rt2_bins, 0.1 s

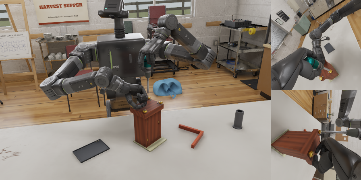R 499 51 199, 58 40 -71, -57 82 0, 0, tips 17 37 106, 19 57 108, 6 44 74, -10 40 66, -21 39 60. L 405 96 355, 2 -3 -100, -50 86 -4, 27, tips 16 -26 124, 24 -68 125, 7 -69 125, -10 -43 56, -22 -42 51. Base. Camera 1331 -71 654, -91 10 -40, 13 99 -5

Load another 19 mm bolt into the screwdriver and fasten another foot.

0 128 128 128 128 128 128 255 128 128 128 128 128 128 128 128 128 128 128 128 128 128 128 128 128 128 128 128 128 223 128 128 128 128 128 128 128 128 128 128 128 128 128 128 128 128 128 128
